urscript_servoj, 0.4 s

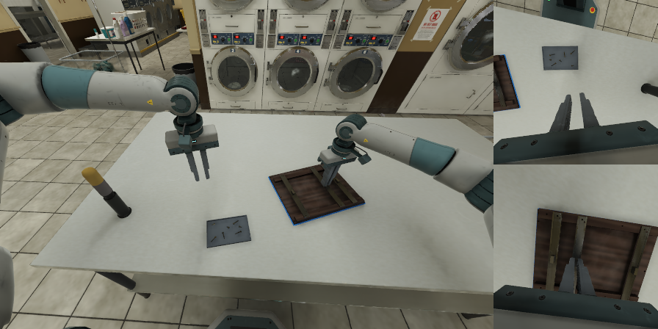R joints 74 45 -80 94 -101 89 -153, 637 -296 39, 0 0 -100, -35 94 0, 7. L joints 106 39 -104 118 -81 81 -83, 522 169 180, 0 0 -100, -34 94 0, 21. Torso joints 640. Base. Camera 137 4 609, 72 4 -70, 5 -100 0
servoj([1.2943, 0.7919, -1.4003, 1.6346, -1.7663, 1.5544, -2.6695]) # right
rq_move(241) # right
servoj([1.8519, 0.6861, -1.8075, 2.0634, -1.4062, 1.4211, -1.4505]) # left
rq_move(213) # left
set_torso([0.640])
set_base([0.000, 0.000, 0.0000])

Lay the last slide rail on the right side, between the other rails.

servoj([1.2941, 0.7917, -1.4004, 1.6353, -1.7658, 1.5549, -2.6685]) # right
rq_move(213) # right
servoj([1.8538, 0.6876, -1.8065, 2.0637, -1.4042, 1.4226, -1.4518]) # left
set_base([0.000, 0.000, 0.0004])
